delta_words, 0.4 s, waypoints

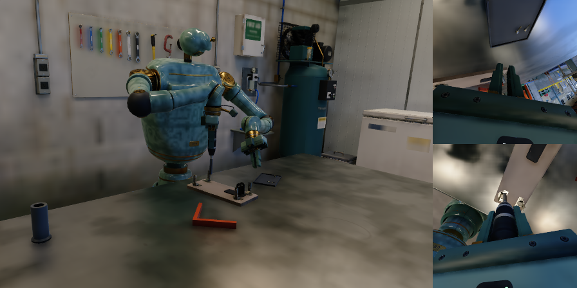R -8 272 1258, 0 100 0, -5 0 -100, 33. L 187 367 1328, 9 72 -68, 78 -47 -40, 10. Base. Camera 447, 1 21 98, 100 -4 0

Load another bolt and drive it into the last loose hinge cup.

R up 1 near 1 tipaway 0 close 33 L right 27 down 3 away 17 tipaway 8 ccw 31 tipleft 25 close 1 B500501500
